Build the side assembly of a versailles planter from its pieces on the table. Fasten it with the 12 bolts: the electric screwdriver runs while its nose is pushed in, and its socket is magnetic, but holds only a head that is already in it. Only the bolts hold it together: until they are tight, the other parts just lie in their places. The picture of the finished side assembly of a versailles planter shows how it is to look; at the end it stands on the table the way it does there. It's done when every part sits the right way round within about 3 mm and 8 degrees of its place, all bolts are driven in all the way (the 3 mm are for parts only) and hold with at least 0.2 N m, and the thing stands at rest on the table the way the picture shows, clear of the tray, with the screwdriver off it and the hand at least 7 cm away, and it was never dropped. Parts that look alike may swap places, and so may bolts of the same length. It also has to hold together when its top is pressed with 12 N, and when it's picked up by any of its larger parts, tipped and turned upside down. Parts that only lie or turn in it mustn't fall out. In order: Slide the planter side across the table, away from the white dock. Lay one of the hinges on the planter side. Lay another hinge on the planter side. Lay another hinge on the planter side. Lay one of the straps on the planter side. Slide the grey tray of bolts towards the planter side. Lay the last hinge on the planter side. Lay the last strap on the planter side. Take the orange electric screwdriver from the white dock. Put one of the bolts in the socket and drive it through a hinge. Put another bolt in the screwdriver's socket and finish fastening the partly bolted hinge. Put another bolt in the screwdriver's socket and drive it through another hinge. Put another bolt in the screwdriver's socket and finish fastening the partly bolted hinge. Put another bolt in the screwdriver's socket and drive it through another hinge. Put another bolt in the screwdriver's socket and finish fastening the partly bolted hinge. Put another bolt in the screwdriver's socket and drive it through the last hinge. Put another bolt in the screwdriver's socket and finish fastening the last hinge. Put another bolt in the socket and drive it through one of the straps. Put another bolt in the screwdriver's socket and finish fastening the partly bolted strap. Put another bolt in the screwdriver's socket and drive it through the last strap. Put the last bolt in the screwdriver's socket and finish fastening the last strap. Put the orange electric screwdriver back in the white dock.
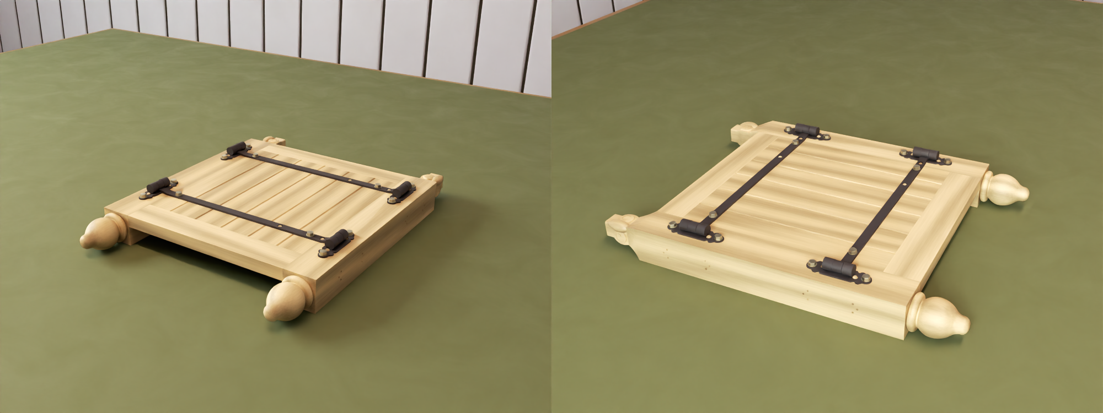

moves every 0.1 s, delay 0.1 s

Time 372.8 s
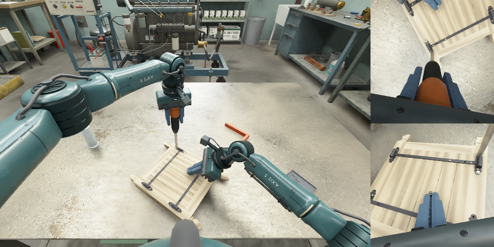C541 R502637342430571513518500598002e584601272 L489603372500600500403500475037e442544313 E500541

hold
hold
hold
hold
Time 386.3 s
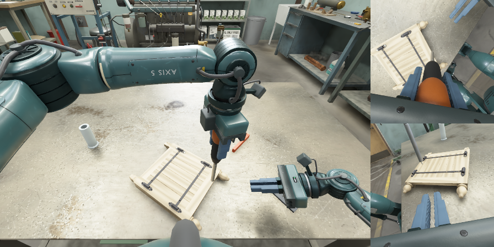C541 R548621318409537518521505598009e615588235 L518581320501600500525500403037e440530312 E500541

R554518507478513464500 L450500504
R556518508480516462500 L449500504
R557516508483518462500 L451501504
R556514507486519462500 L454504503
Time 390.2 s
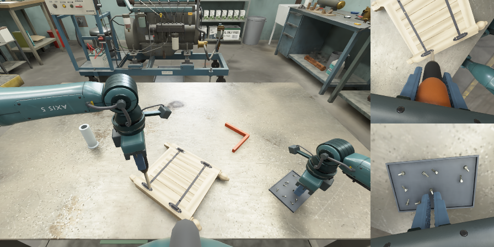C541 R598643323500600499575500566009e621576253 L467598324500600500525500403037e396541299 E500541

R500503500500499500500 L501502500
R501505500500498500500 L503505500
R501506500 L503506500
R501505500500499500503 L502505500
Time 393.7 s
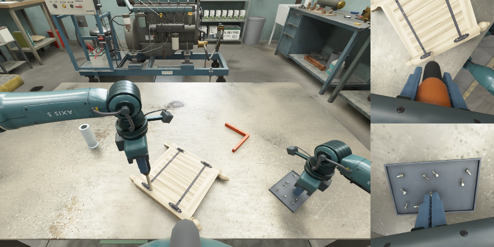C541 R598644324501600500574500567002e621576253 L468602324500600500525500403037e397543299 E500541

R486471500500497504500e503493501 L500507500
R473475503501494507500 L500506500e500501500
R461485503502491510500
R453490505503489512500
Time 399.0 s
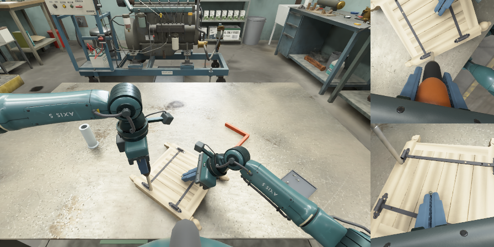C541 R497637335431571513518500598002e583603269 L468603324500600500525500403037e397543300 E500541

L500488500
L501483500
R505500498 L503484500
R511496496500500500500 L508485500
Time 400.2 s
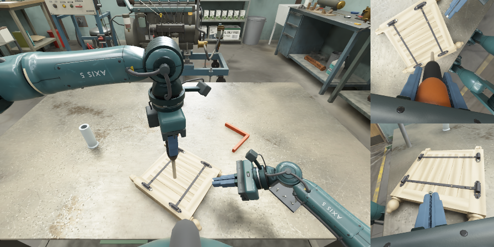C541 R524628324412544517518500598002e602600248 L492581322500600499525499403037e416532308 E500541

R530493489503500515500 L545502497
R521495492502500511500 L545502497
R511497496501500506500 L545501497
L545501497
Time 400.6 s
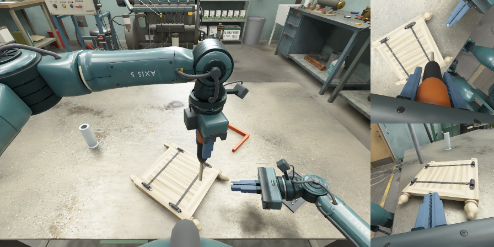C541 R535625320405525518519500598002e605599237 L511582321500600499525499403037e435531312 E500541

L543501497
L540501497
L531501497
L521500498
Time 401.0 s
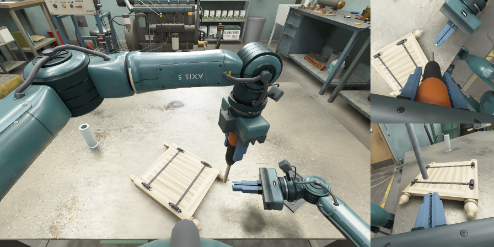C541 R535625320405524518519500598002e605599237 L529583319500600499525499403037e453531311 E500541

L511499500
hold
L500499500
hold
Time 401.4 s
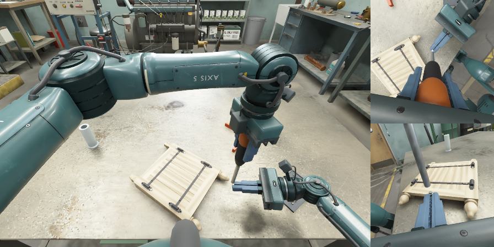C541 R535625320405524518519500598002e605599237 L533583319500600500525500403037e459531310 E500541

hold
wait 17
R500499499 L500500500500498500500
R499499499 L501502500500494500500
R499498500 L501503500500491500500
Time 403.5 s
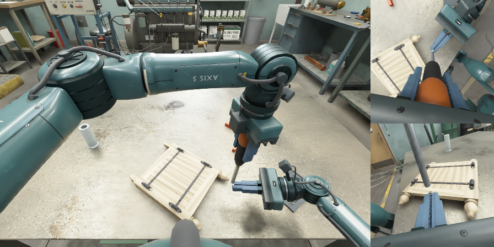C541 R535625320405524518519500598002e605599237 L533583319500600500526500404037e458531310 E500541

R498498500 L501503500500491500500
L501502500500493500500
hold
L500499500500499500500
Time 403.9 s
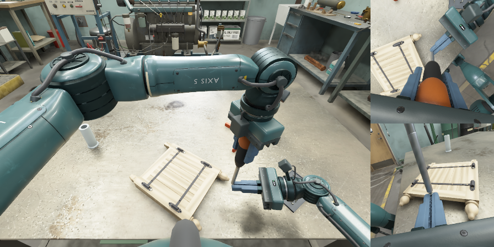C541 R535624320405525518519500598002e605599237 L534584319500600500538499407037e459532310 E500541

hold
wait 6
R500499500
R500497500
R500496500
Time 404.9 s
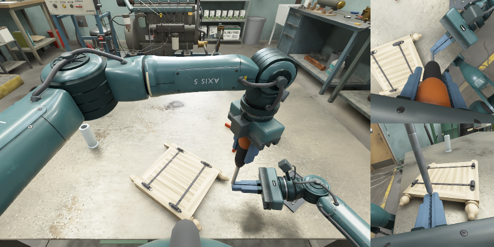C541 R535624320405524518519500598002e605599237 L534584319500600500538499408037e459532310 E500541

hold
L500500500500504500500
R500498500 L500500500500519500500
L500500500500532500500
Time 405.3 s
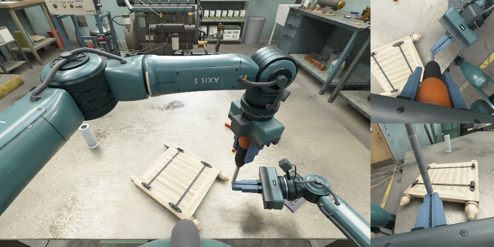C541 R535623320405525518519500598002e605599237 L534584319500600499533499406037e459532310 E500541

L500500500500538500500
L500501501500539500500
L500501501500538500500
L500500501500538500500
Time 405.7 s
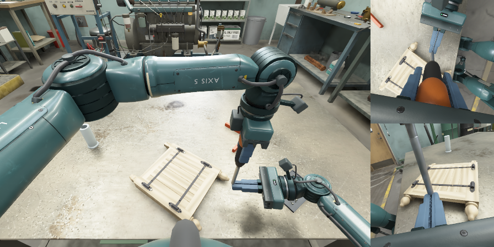C541 R535623320405525518519500598002e605599237 L534584319500600499479499402037e459533310 E500541

L500499501500538500500
L500499501500539500500
L500500500500539500500
L501500500500538500500
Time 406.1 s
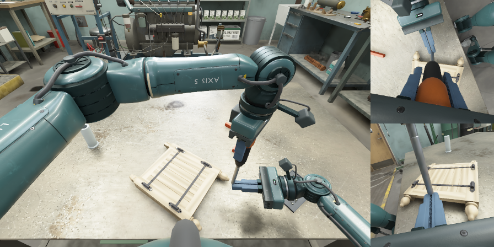C541 R535623320405525518519500598002e605599237 L534584320500600499429499429037e459533310 E500541

L501499500500538500500
R500499500 L501499500500534500500
L500500500500520500500
L500500500
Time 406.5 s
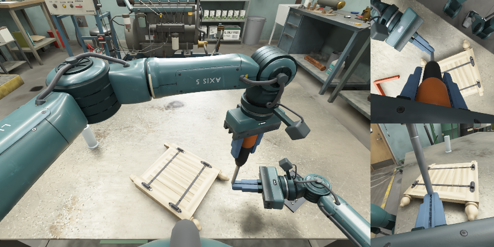C541 R535623320405525518519500598001e605599237 L535584320499600500404499473037e460534310 E500541

hold
hold
hold
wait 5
R500500500500500500514
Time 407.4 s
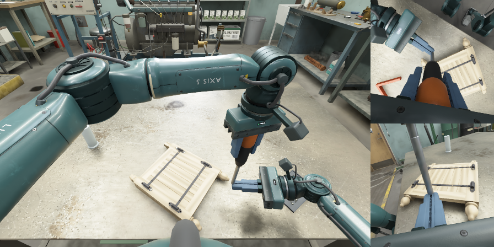C541 R535623320405525518519500598001e605599237 L535584320499600500403499474037e460534310 E500541

R500500500500500500508
hold
hold
hold
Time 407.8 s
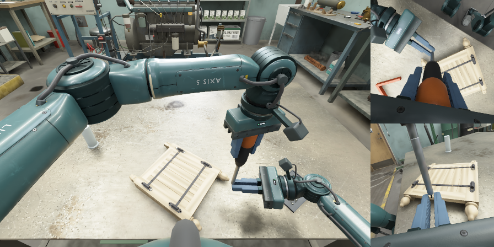C541 R535623320405525518519500598009e605599237 L535584320499600500403499474037e460534310 E500541

hold
L500498500
L500496500
L500493499
L500491499
L500490500
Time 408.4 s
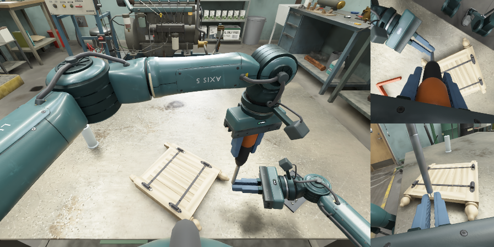C541 R535623320405525518519500598009e605599237 L535583320499600499403499474037e460533310 E500541

hold
hold
hold
hold
hold
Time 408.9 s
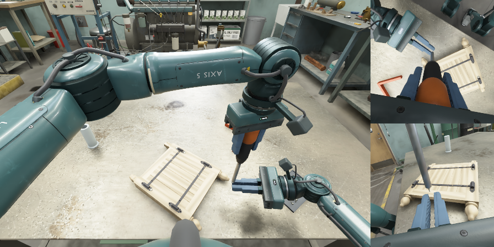C541 R535623320405525518519500598009e605599237 L535581320499600500403499474037e460532310 E500541

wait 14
R502499499 L497498500
R508497498e501499497 L489498501
R516494498499500500500 L479498503
R523493497495500499500 L467499505
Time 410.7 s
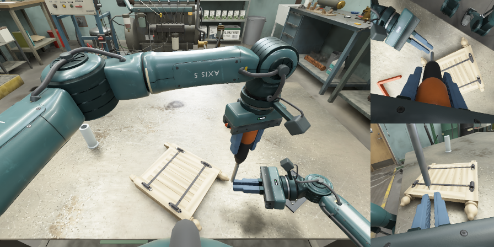C541 R536622320405525518519500598009e605598236 L533581320499600500403499474037e458532310 E500541

R527496498488501496500 L458500507
R526500500477503493500 L454500508
R524505502467506489500 L452499508
R523509503460509486500 L451499508
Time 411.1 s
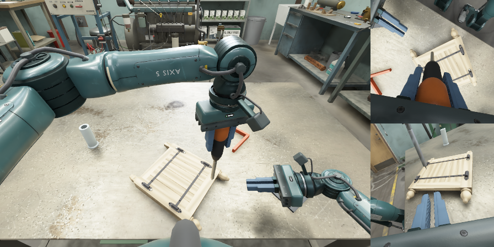C541 R547621319407533515521517596009e612592237 L517581323500600500403500474037e442533313 E500541

R522510504457512483500 L451499507
R522510505457516481500 L451499507
R522510505459519480500 L451499508
R523511505461522479500 L451500508
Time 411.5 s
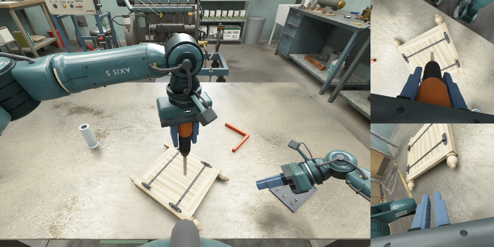C541 R557625320419559502545561565009e620581246 L496581326500600500403500474037e422534310 E500541

R524511505464524477500 L453502507
R524510505466527475500 L458507505
R524509505469529474500 L464512504
R524508505472530472500 L470517504
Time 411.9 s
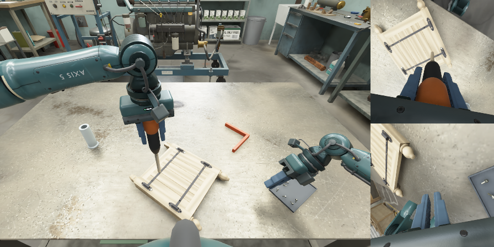C541 R567629321440579488579561507009e620576256 L476583329500600500403500474037e405536304 E500541

R523508505475530472500 L475521504
R523509505480530473500 L478524504
R519511503485525477500 L482524503
R513516502491517484500 L486519502e490505493
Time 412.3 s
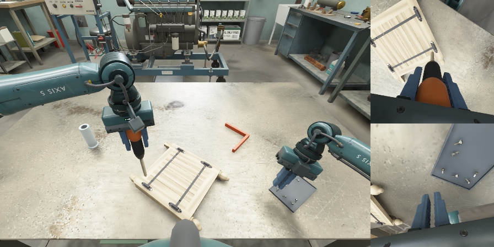C541 R577633323467591477586519453009e618574265 L464592331500600499403500474037e396541299 E500541

R506521501495510491500 L491513501
R503519501498505496500 L496505501
R501513501 L499500500
R500507500
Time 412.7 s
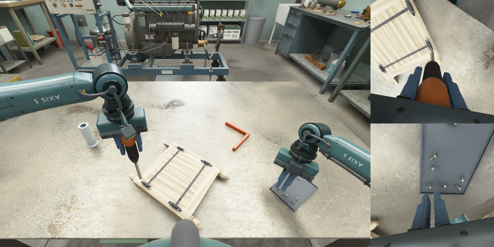C541 R580638323477593473578501437009e615576268 L460596332500600500403500474037e393541297 E500541

hold
hold
hold
hold
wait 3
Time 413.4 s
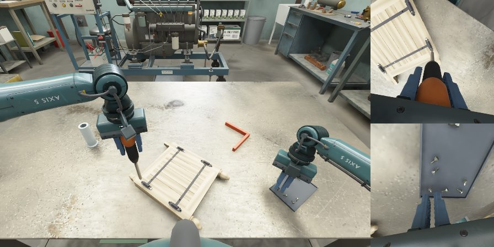C541 R580640323477594473578501437009e614577268 L460596332500600500403499474037e393541297 E500541

hold
hold
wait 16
R500501500
R499503499 L501501498
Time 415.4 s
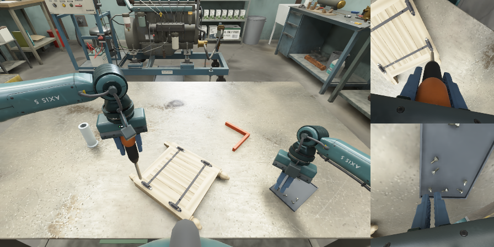C541 R580640323477594473578501437009e615577268 L460596332500600500403499474037e393541297 E500541

R499505498500501500500 L503504497
R499504499 L502505497
R499502500500501500500 L501504499
R499502500 L500503500
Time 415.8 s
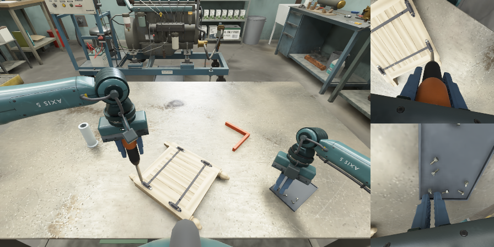C541 R580642323477594473577501437009e614577268 L460598331499600500403499474037e393542297 E500541

R500504499500500500503 L501501500
R500504499500500500503
R500502500500500500496
R501500501 L499499501
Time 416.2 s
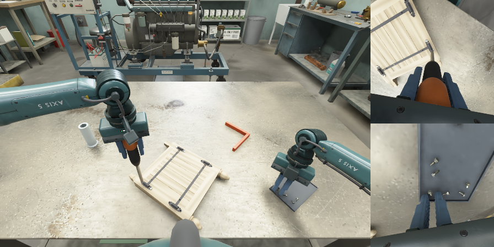C541 R580643323477594473577501436008e614578268 L461599331499600500403499474037e393542297 E500541

R501501502
L499499500
R501501501500500500495 L499499498
L500499499
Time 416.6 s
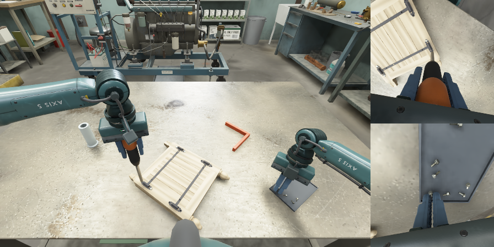C541 R580643323477594473577501436003e614578268 L460599331500600500403499474037e393542297 E500541

L501500500
hold
L501501500
hold
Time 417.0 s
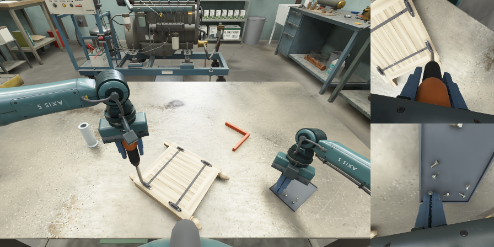C541 R580643324477593473577501436002e614578268 L460599331499600500403499474037e393542297 E500541

hold
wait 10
L500500500
L500499501
hold
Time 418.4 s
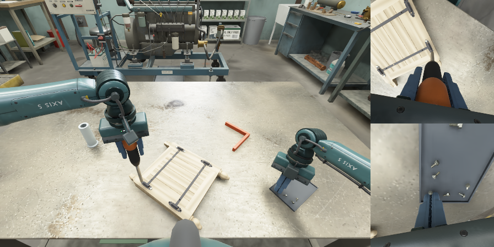C541 R580643324477594473577501436002e614578268 L461599331499600500403499474037e393542297 E500541

hold
L501499501
hold
L500500500
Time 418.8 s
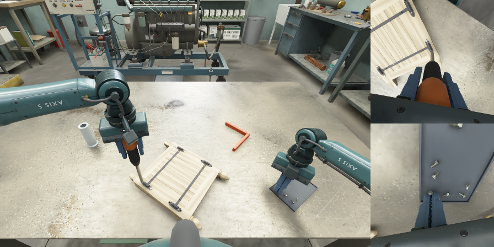C541 R580643323477594473577501436002e614578268 L461599331500600499403499474037e393542297 E500541

hold
L500500499
L500500500
hold
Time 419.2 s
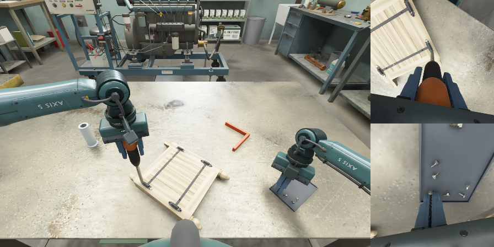C541 R580643323477594473577501436002e614578268 L461599331499600500403499474037e393542297 E500541

hold
hold
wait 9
R500497500 L500500500
R500489499 L500503500
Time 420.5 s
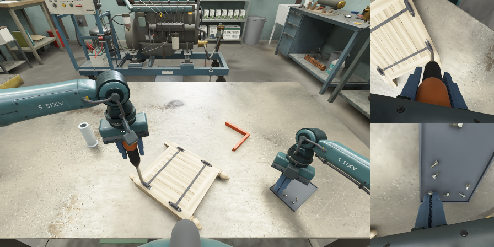C541 R580643323477594473577501436002e614578268 L461600331500600500403499474037e393542297 E500541

R499479500500499500500 L500505499
R497471501501497501500 L500506499
R491470502504492505500 L500507500
R479477503508483510500
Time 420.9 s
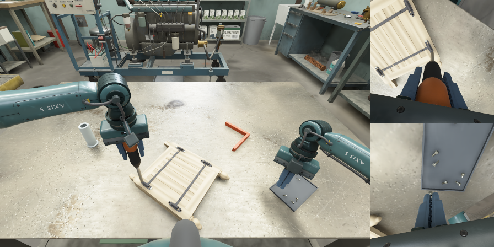C541 R579633324477594474579503439002e615575268 L461601331499600500403499474037e393543297 E500541

R468486505513474515500
R458493508518466519500
R453497508522462520500 L499505500
R452499508525461519500
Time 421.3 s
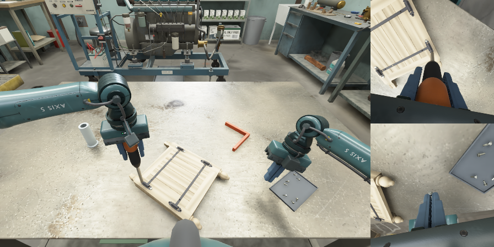C541 R565628326465592482593532480002e615575268 L461601331499600500403499474037e394543297 E500541

R454498509527463517500
R454498509529463516500
R453498509531464515500
R453498508533465513500
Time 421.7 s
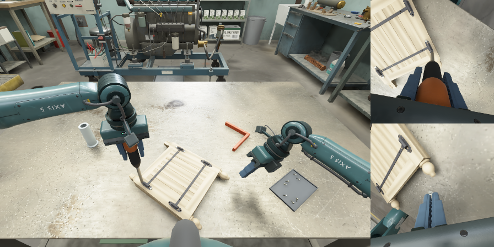C541 R545628331449586495575547546002e612580269 L460601331499600499403499474037e393543297 E500541

R453498508534466511500
R454498508535468510500 L500505499
R456500507532473508500
R459503507525480505500
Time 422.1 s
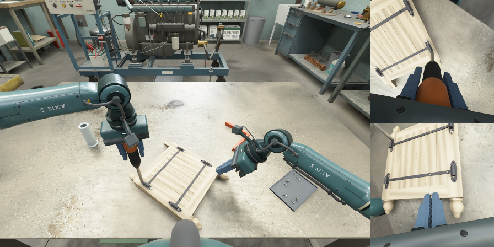C541 R525627335436576508535520592002e606587270 L460602331499600500403499474037e393543297 E500541

R462507506517487503500
R464511507509494502500
R467513506503498501500
R471512505 L499505500
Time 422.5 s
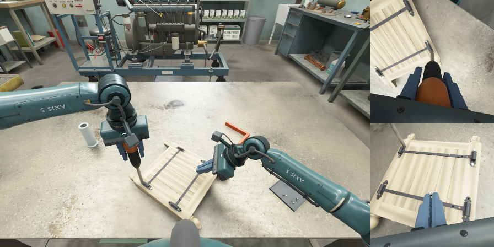C541 R508630338431571513518500598002e597592273 L460602331499600500403499474037e393543297 E500541

R478510504
R488509503
R496509501
R499509500
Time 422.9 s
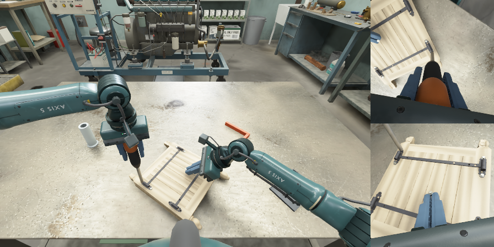C541 R501634340431571513518500598002e590595276 L460602331500600500403500474037e393544297 E500541

R499506500
R500504500 L500505500
R501504500500500499500 L500505500
hold
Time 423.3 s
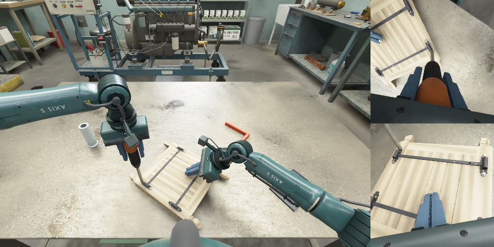C541 R500636340430571513518500598002e589596276 L460602332499600500403499474037e393544297 E500541

hold
hold
hold
hold
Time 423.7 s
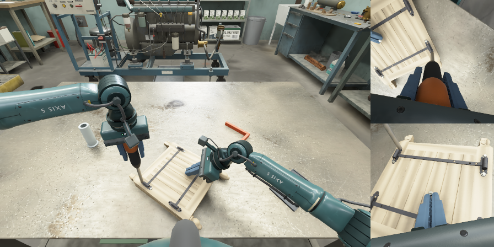C541 R500636340431571513518499598002e589596276 L460602331499600500403499474037e393544297 E500541

hold
hold
hold
hold
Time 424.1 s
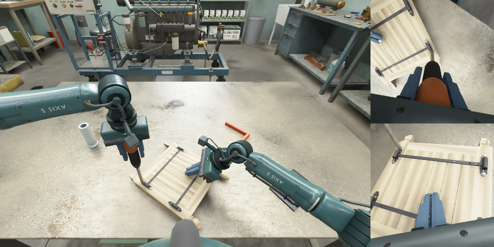C541 R500636340431571513518499598002e589596276 L460602331499600500403499474037e393544297 E500541

hold
hold
hold
L500505500500501500500
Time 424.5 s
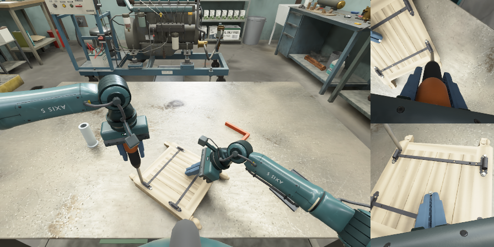C541 R500636340431571513518499598002e589596276 L460602331499600500403499474037e393544297 E500541

hold
hold
hold
hold
hold
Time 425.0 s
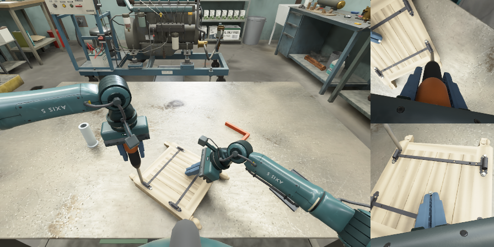C541 R500636340431571513518499598002e589596276 L461602331499600500403499475037e393544297 E500541

hold
hold
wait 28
L499503500
L499499500
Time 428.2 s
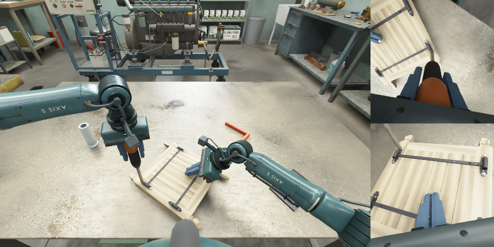C541 R500636340431571513518499598002e589596276 L461602331499600500403499475037e394544297 E500541

L500496500
L500494500
L500490500
L500485500
